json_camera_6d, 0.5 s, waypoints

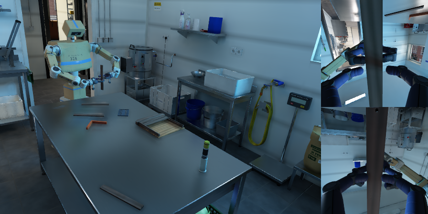R -607 -289 2471, 59 -28 76, -81 -27 52, 25, tips 0 -21 129, 0 21 129. L -612 -305 2453, -48 28 -83, 87 23 -43, 44, tips 0 31 130, 0 -30 131. Base. Camera 894, 7 -93 -37
{"right": {"position": [-0.607, -0.289, 2.471], "rotation": [-0.057, 0.921, 0.385, -0.808, -0.269, 0.524], "gripper": 0.025, "thumb": [0.000, -0.021, 0.129], "index": [0.000, 0.021, 0.129]}, "left": {"position": [-0.612, -0.305, 2.453], "rotation": [-0.074, 0.933, 0.352, 0.874, 0.230, -0.427], "gripper": 0.044, "thumb": [0.000, 0.031, 0.130], "index": [0.000, -0.030, 0.131]}, "base": [0.000, 0.000, 0.000]}

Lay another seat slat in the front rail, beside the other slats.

{"right": {"position": [-0.608, -0.289, 2.471], "rotation": [-0.057, 0.921, 0.385, -0.808, -0.270, 0.524], "gripper": 0.011, "thumb": [0.000, -0.011, 0.124], "index": [0.000, 0.007, 0.123]}, "left": {"position": [-0.613, -0.305, 2.453], "rotation": [-0.075, 0.933, 0.352, 0.874, 0.231, -0.427], "gripper": 0.031, "thumb": [0.000, 0.024, 0.130], "index": [0.000, -0.023, 0.131]}, "base": [0.000, 0.000, 0.000]}
